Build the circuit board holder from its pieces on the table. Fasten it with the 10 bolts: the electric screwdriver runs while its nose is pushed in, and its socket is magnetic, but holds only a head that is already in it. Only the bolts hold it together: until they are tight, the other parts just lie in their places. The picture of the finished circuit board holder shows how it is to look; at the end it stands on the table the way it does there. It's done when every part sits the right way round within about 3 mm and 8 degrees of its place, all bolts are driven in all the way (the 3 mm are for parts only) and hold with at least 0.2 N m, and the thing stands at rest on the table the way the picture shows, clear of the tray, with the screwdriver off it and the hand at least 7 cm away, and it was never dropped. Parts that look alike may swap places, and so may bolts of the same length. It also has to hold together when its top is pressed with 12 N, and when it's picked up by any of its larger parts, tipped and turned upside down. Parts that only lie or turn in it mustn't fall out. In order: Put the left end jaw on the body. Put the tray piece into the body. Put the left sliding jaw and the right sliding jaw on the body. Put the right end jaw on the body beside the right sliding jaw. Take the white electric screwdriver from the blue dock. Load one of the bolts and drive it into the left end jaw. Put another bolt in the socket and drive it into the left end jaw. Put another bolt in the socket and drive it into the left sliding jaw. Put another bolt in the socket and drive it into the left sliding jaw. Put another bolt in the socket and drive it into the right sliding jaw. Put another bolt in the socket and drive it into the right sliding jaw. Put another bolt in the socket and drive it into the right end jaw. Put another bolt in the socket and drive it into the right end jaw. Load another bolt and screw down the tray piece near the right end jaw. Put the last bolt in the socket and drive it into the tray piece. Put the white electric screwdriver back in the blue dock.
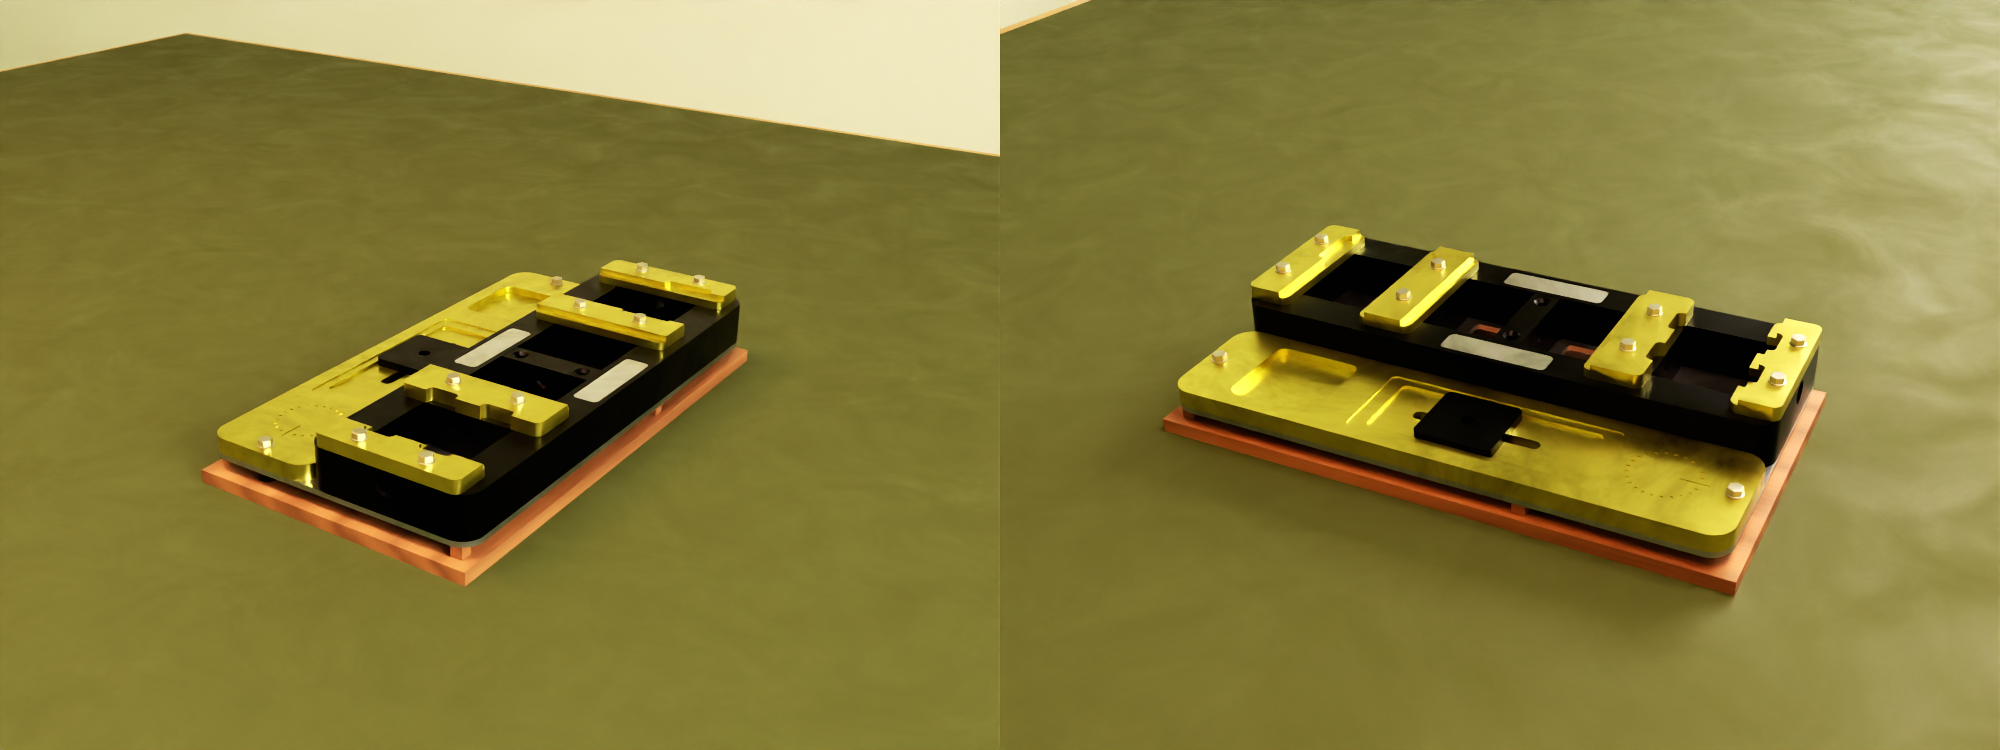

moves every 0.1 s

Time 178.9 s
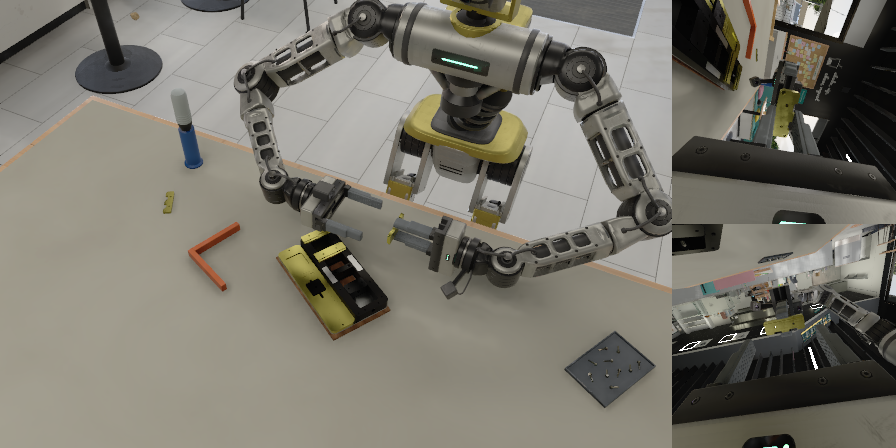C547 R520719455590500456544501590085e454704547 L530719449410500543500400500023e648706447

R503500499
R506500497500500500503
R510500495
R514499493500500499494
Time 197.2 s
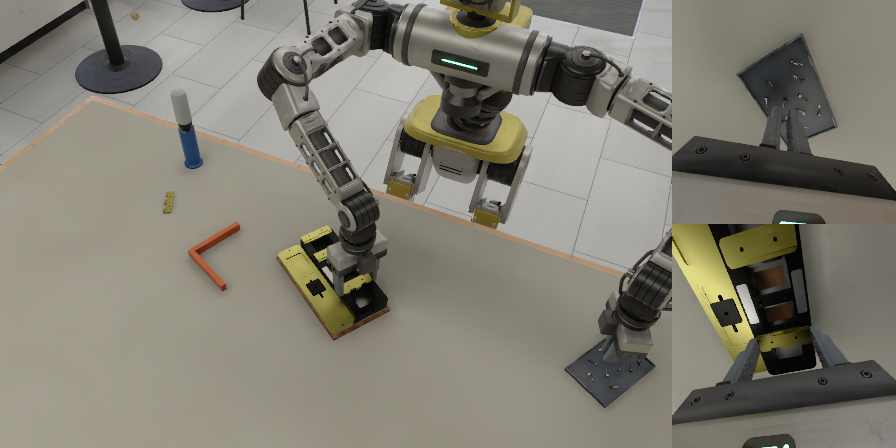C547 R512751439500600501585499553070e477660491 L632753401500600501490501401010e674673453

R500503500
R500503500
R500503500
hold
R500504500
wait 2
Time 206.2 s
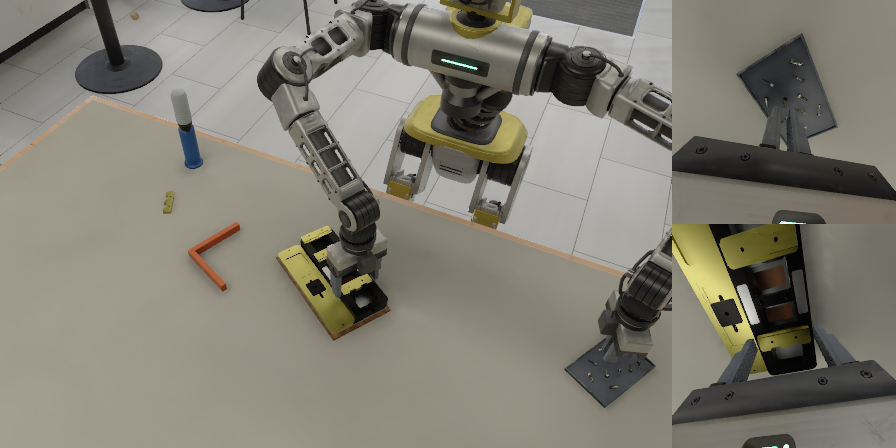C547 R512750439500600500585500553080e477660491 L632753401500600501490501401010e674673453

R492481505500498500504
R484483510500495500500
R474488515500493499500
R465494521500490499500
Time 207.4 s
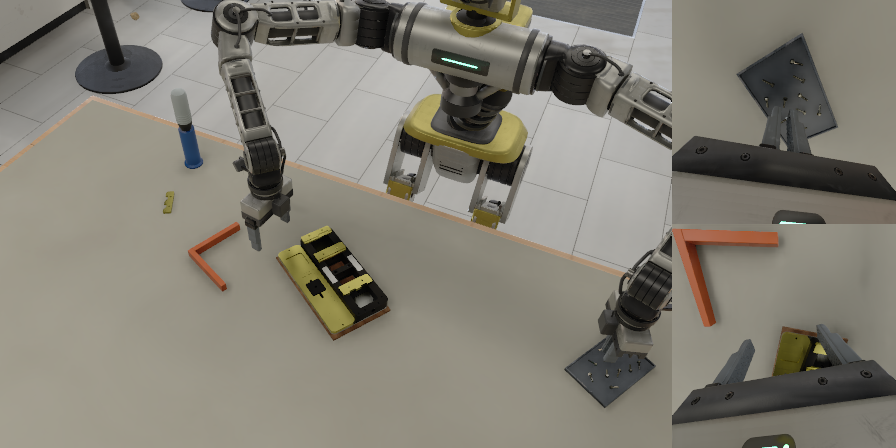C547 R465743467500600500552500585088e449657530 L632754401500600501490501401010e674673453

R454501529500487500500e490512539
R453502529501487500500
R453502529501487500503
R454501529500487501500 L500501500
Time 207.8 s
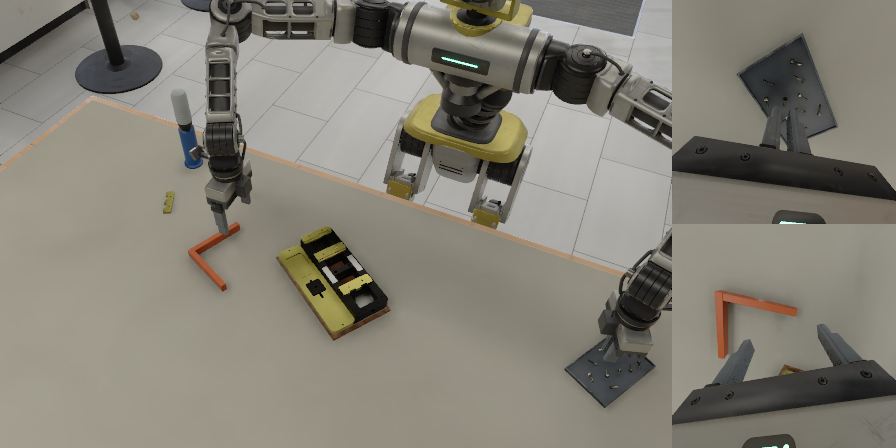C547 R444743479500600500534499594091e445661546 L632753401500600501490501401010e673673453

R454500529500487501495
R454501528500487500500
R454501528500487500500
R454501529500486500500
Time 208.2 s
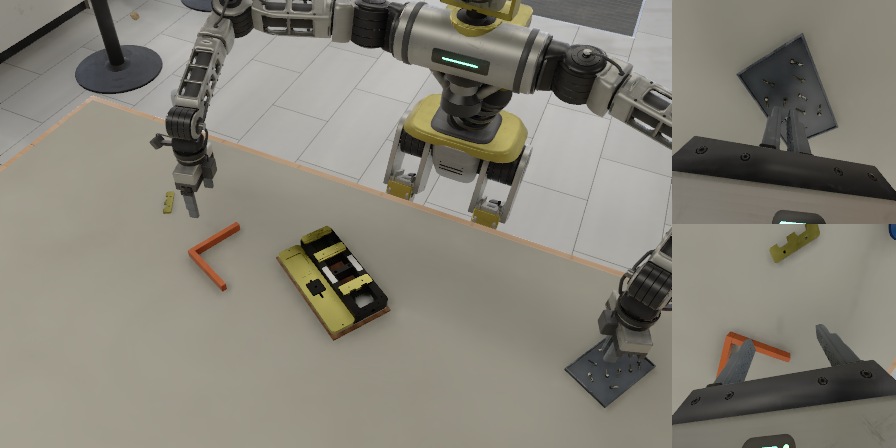C547 R423743492500600500515500599086e445664556 L632754401500600501490501401010e673673453

R455502528500487501500
R458504526500488501500
R465505521500489500500
R474507515500492500500
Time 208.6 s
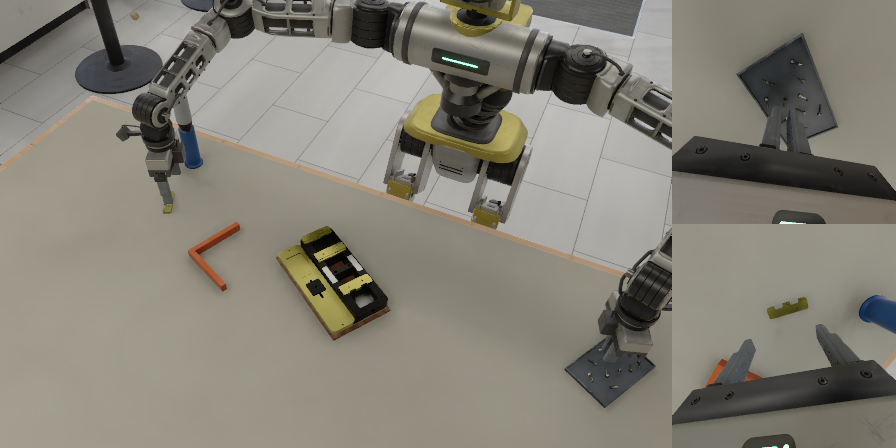C547 R405745503500600500497500600086e445666558 L632754401500600501490501401010e673673453

R483507509500495501500
R492506504
R498505501
hold
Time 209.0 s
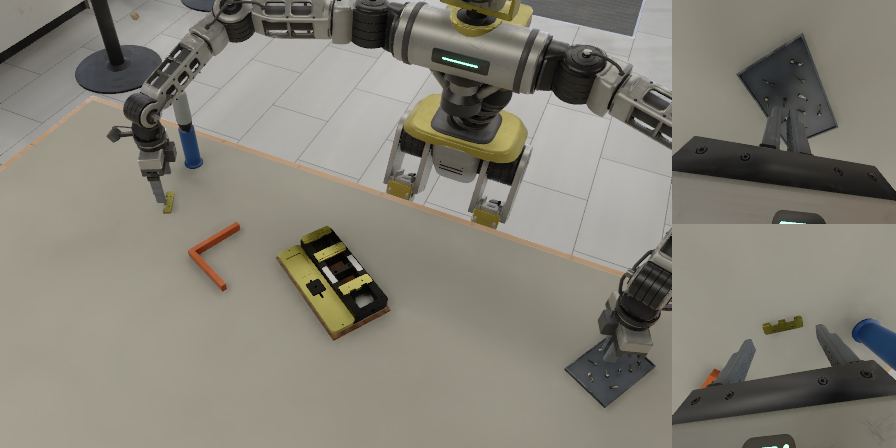C547 R400748506499600500492500600086e445667557 L632754401500600501490501401010e673673453

hold
hold
hold
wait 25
R500502500
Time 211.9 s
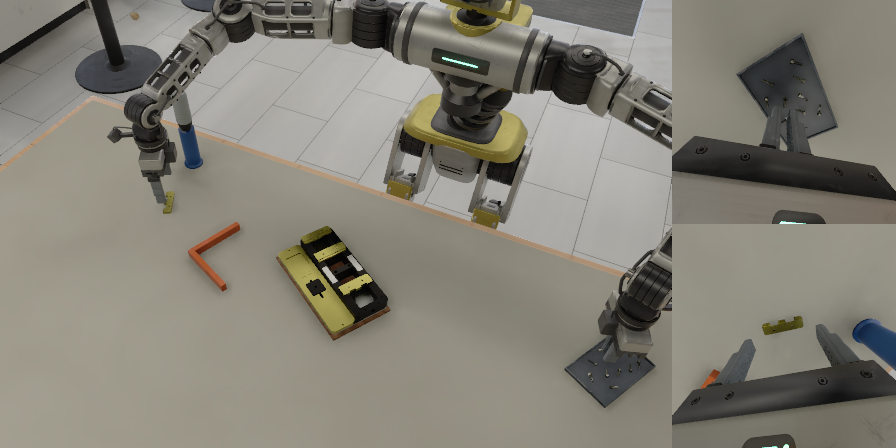C547 R400748506499600500493500600086e445667557 L632754401500600501490501401010e673673453

R500505500500500500503
R500510499
R500514499500500500493
R500517499
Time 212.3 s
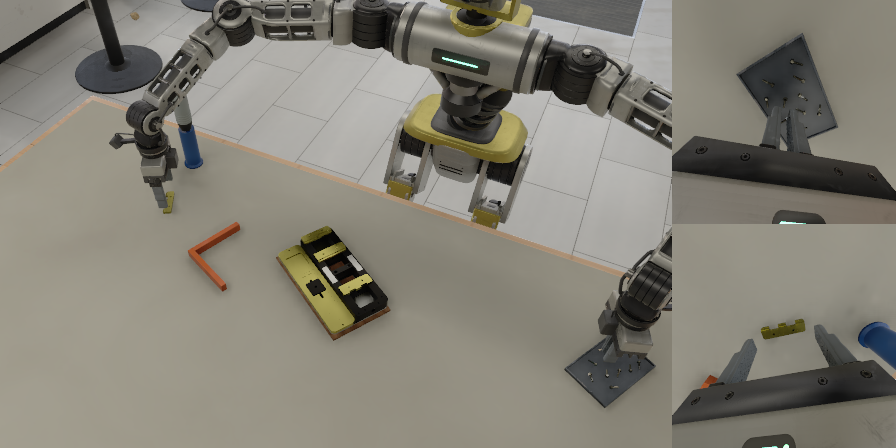C547 R400753506499600500493500600082e445669555 L632754401500600501490501401010e673673453

R500518499
R500515499
R500511500
R500508499
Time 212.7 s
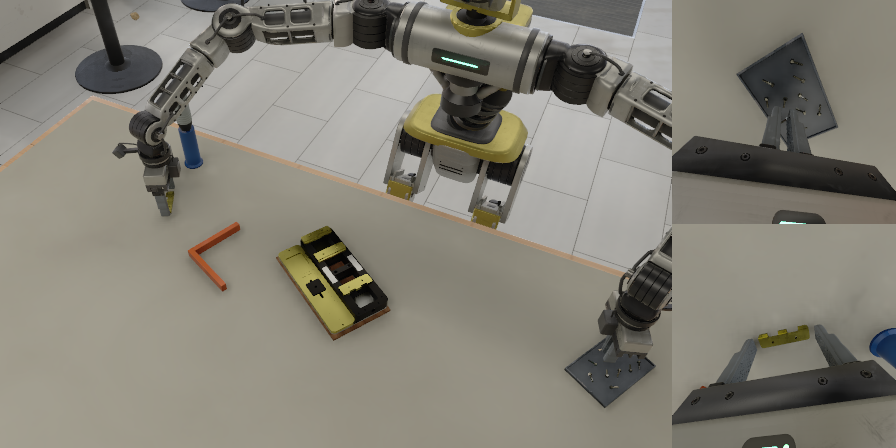C547 R400759505499600500493500600082e445671552 L632754401500600501490501401010e673673453

R500505500
R500502500
R500501500
R500501500500500500460
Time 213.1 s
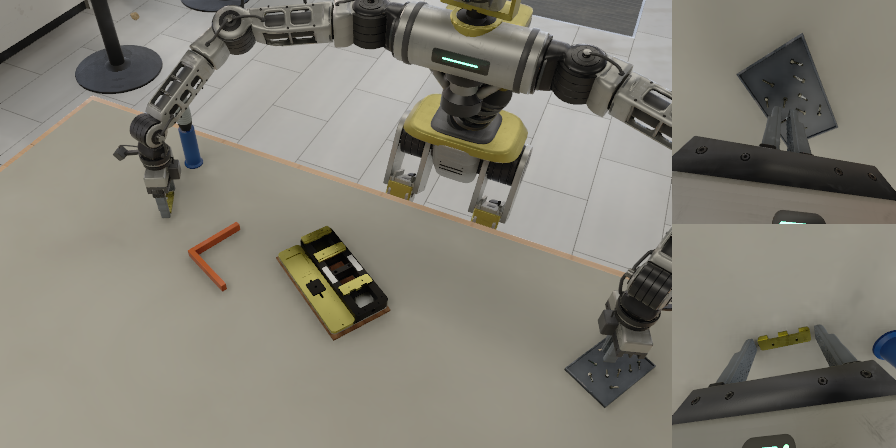C547 R400760505499600500493500600077e445672552 L632754401500600501490501401010e673673453

R500501500500500500460
R500500500500500500460
R500500500500500500490
R500500500500499500490
R500500500500500500490
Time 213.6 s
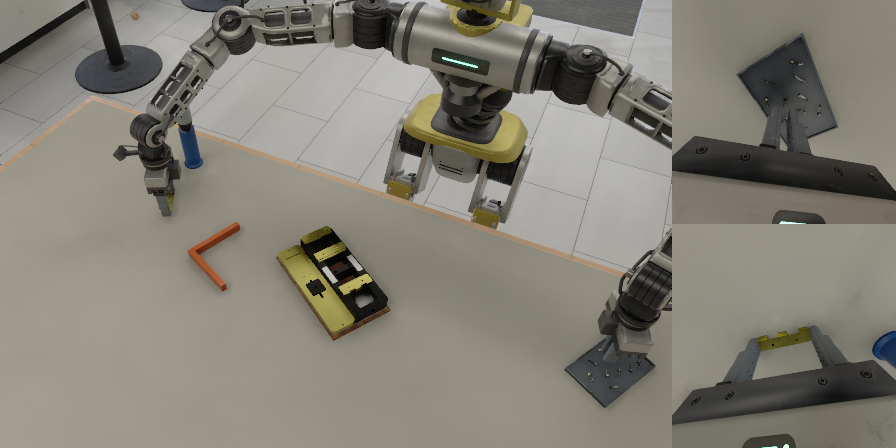C547 R400760505499600500492500600069e445672552 L632754401500600501490501401010e673673453

hold
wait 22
R500499500
R500496500
R500492500
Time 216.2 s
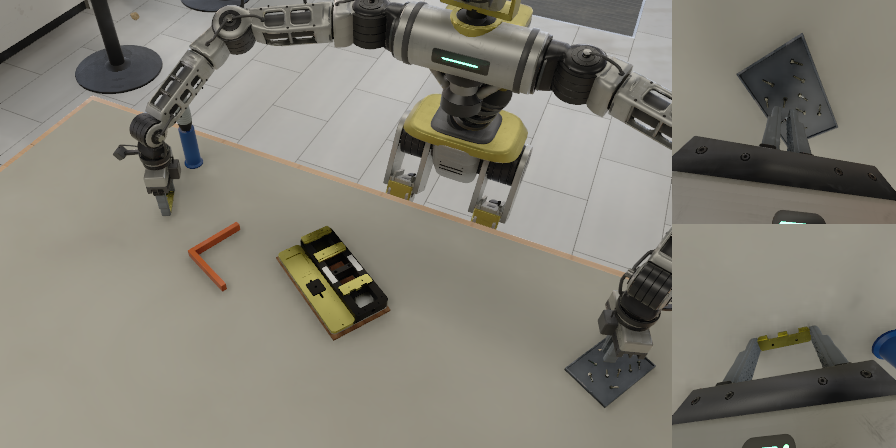C547 R400759505499600500493500600069e445672552 L632754401500600501490501401010e673673453

R501485499
R504479497500501500500
R509475494500503500500e500487508
R515474490500506499500 Le500499500
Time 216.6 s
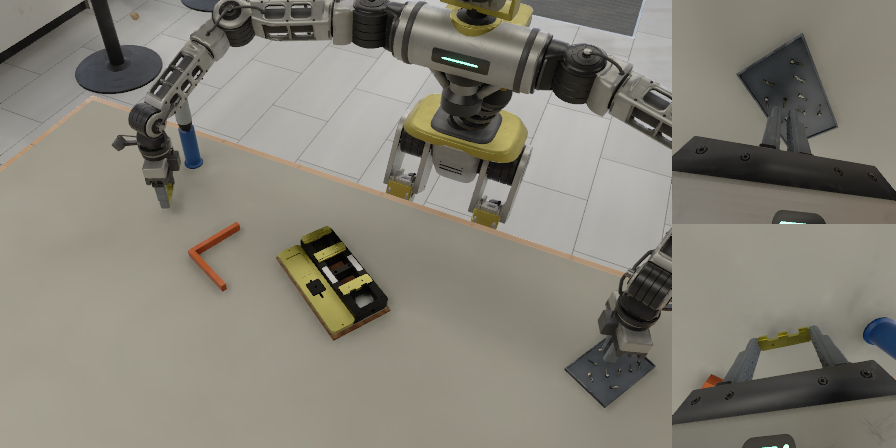C547 R402751504499600500495500600069e445668555 L632753401500600501490501401010e673672453

R524477484500508499500e500490506
R532484479501510500500 Le501502501
R538491474500511500500e500492496
R541498473500511500500 Le501502501
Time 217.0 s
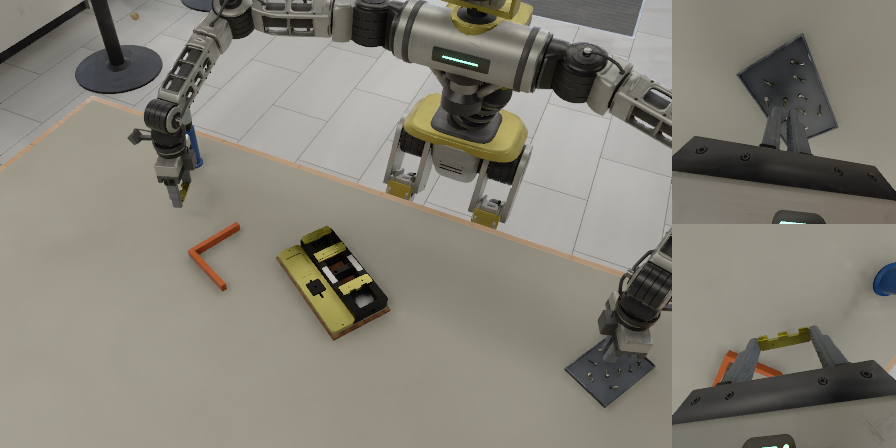C547 R416744495499600501509499600069e445665557 L632754401500600501490501401010e673672453

R541499471500510500500e500495486
R542501472500511499500
R543499471500511499500
R543501472500511500500e501495476
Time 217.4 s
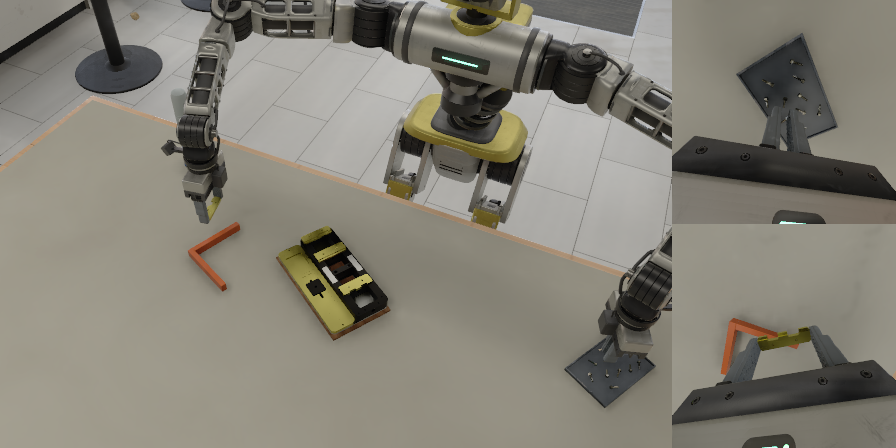C547 R434743483499600501525500597069e445663549 L632753401500600500490501401010e673673453

R542500471500511500500
R542499470500511499500
R543500471500511499500
R543501471499511500500e508496467
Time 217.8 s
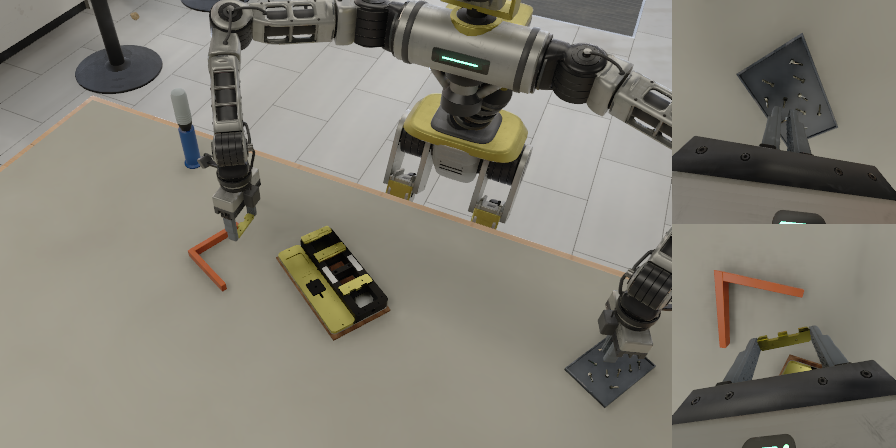C547 R453743470500600501541499591069e446662536 L632754401500600501490501401010e673673453

R543501471499511500500 Le500500500
R542499471500511500500e512497464
R542499471500511500500
R542502472500511500500
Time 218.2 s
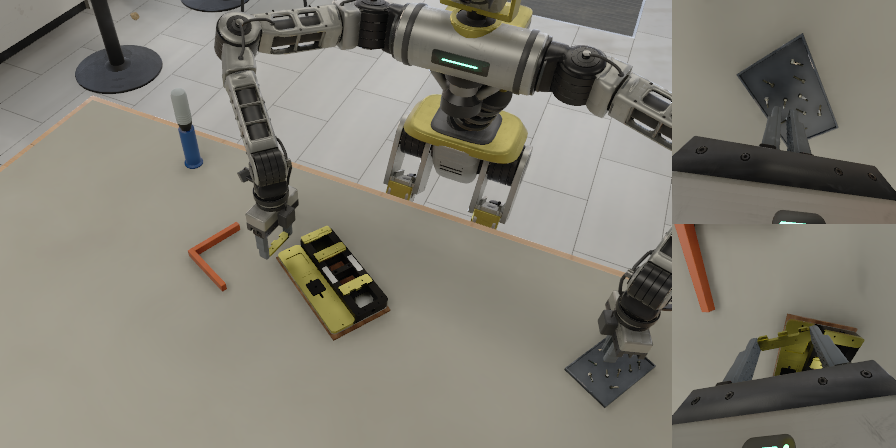C547 R473744458499600501556500583069e452660520 L632754401500600501490501401010e674674453

R543499471499511500500
R543500472500511500500
R542500471500511500500
R542500471499511500500
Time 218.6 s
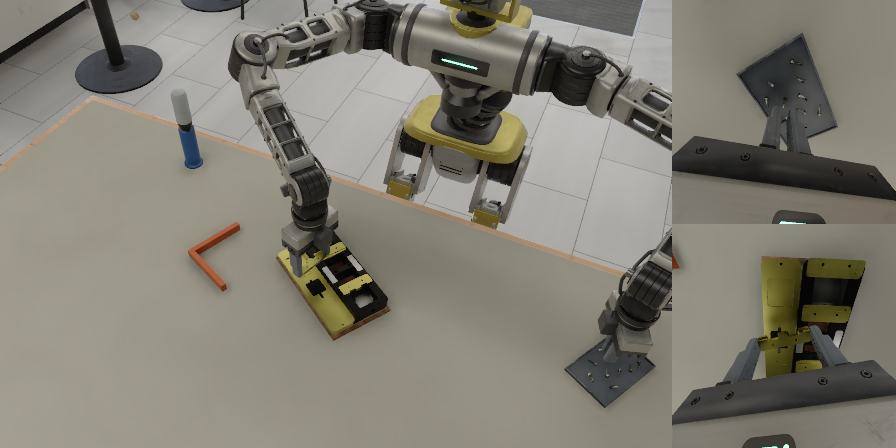C547 R492744445499600501569500572069e462661504 L632754401500600500490501401010e674673453

R542500472499510500500e530501468
R541500472500510500500 Le499497499
R539501472500510500500
R536504475499509500500
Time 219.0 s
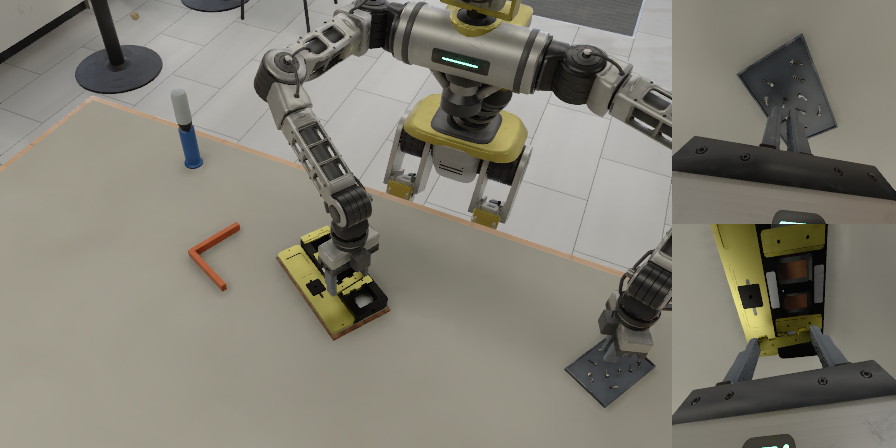C547 R510744433499600501580500560069e477663491 L632753401500600500490500401010e673673453

R527507482499507500500
R519507487499505500500
R510506493500503499500
R504505497
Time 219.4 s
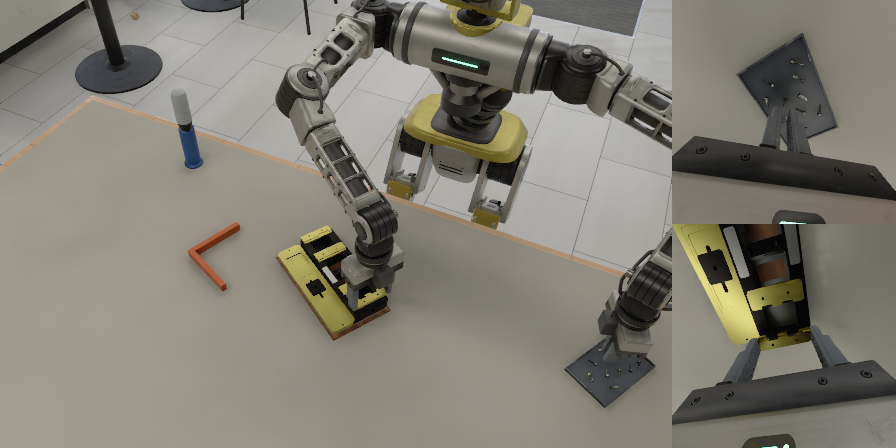C547 R519747427500600501585500553069e486666485 L632754401500600501490501401010e673673453

hold
R500501500
hold
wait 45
R500501500
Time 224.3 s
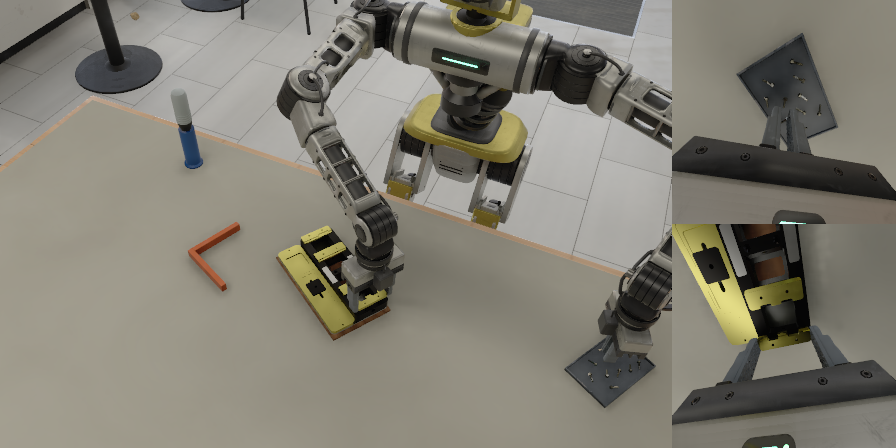C547 R519748427500600501585500553069e486667485 L632754401500600501490501401010e673673453

R500503499
R500504499
R500505500500500501500
R501505500
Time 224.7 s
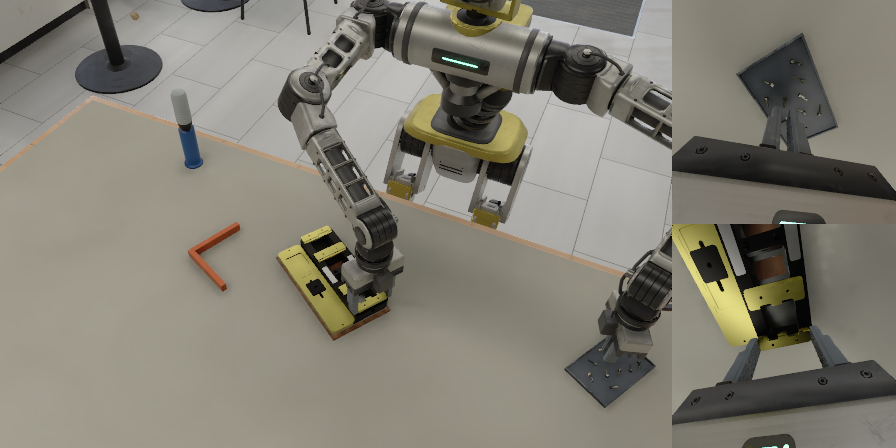C547 R519749426500600501585500553069e487668485 L632754401500600501490501401010e673673453

R501505500
R500504500
R500503500
R500503500
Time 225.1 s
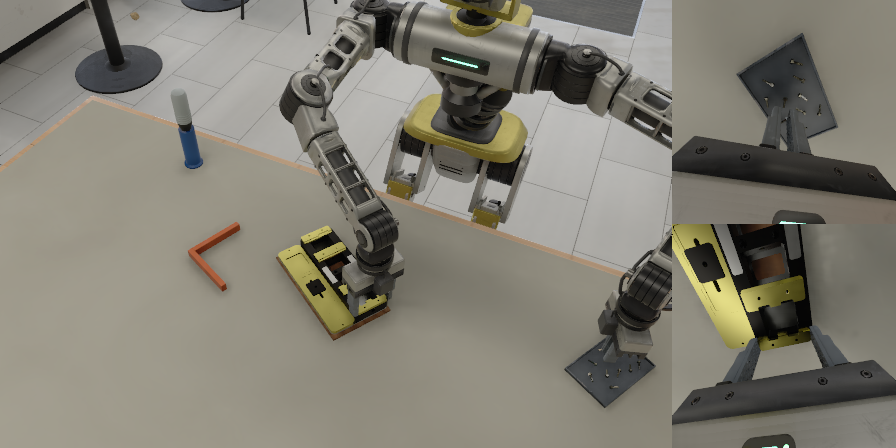C547 R520751426499600501585500553069e487669485 L632754401500600501490501401010e673673453

R500503500
R500502500
R500503500
L500500500
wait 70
R500503500500500500514
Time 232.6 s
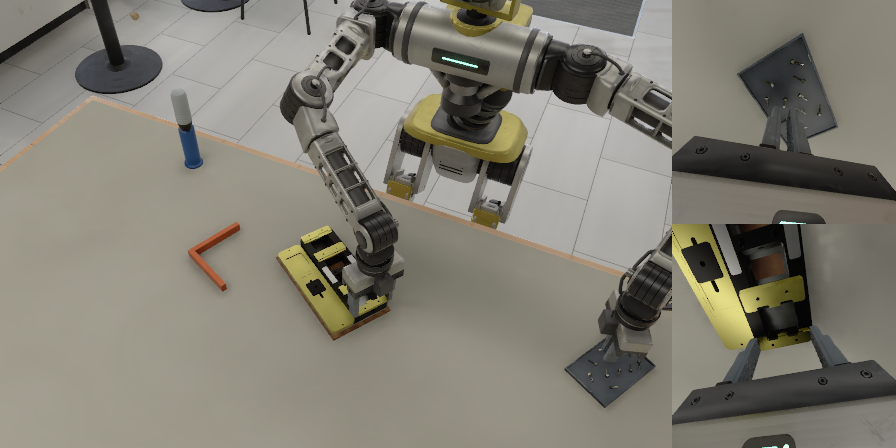C547 R520752426500600501585500553069e487670485 L632753401500600500490501401010e673673453

R500503500500500500511
hold
hold
hold
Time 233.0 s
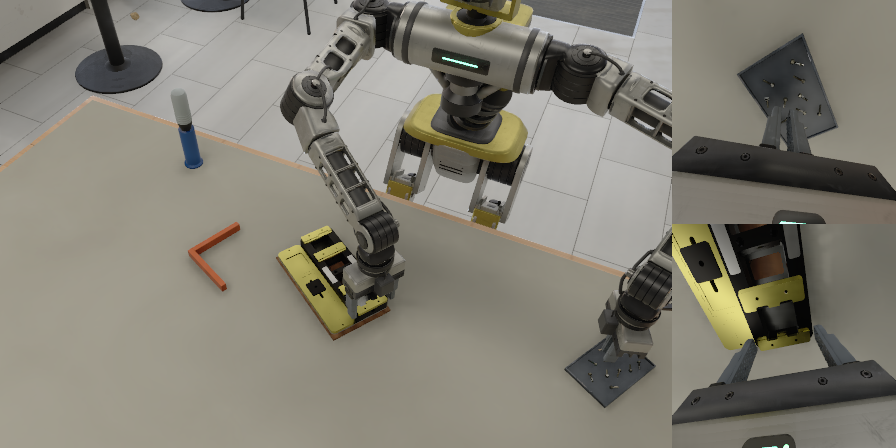C547 R520752426500600500585500553080e487670484 L632753401500600500490501401010e673673453

R499499500
R499495500
R499487500
R499479501500501500500
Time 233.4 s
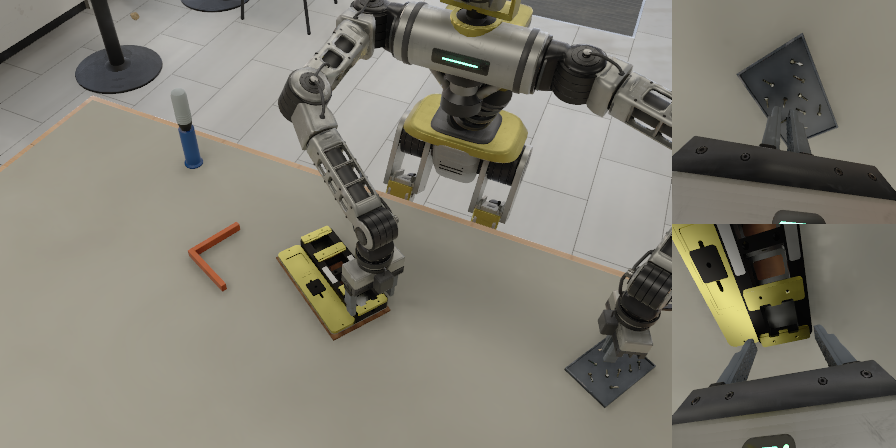C547 R519748427500600501585500553080e487668485 L632754401500600501490501401010e673673453

R496471505500503500500
R492464508500504500500
R488460513500506500500
R485458517500509500500
